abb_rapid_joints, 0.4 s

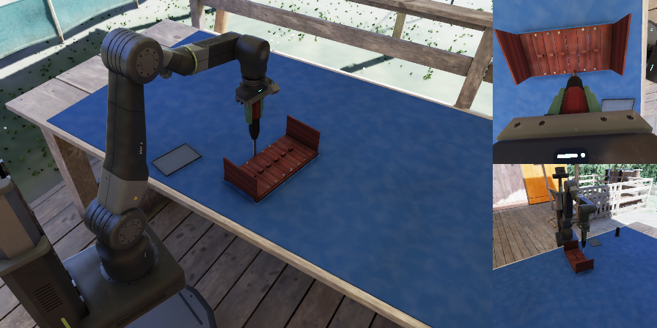R joints -14 28 72 0 79 97, 569 64 187, 0 0 -100, -99 -13 0, 34. Torso joints 303. Base. Camera -75 -755 958, 44 59 -68, 79 -61 -2
MoveAbsJ [-14.3,28.5,71.8,0.4,79.4,96.9], vmax, fine, tool0;
g_MoveTo 34.0;
Set_torso [302.9];
Set_base [0.0,0.0,0.0];

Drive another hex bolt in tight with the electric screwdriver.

MoveAbsJ [-14.4,28.8,72.5,0.4,78.5,97.0], vmax, fine, tool0;
g_MoveTo 0.0;
Set_base [0.0,-0.1,0.0];
